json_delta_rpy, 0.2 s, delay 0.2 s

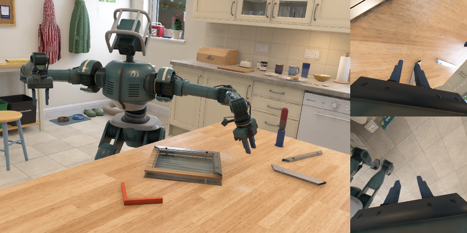R 341 -329 182, 0 0 -100, 62 -78 0, 44. L 352 671 108, -25 34 -91, -80 46 39, 30. Base. Camera 1749 617 614, -94 -19 -28, -22 97 7

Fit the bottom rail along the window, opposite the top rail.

{"left": {"position": {"x": -11.6, "y": 39.4, "z": -6.5}, "rotation": {"roll": 1.8, "pitch": 1.4, "yaw": 0.9}}}
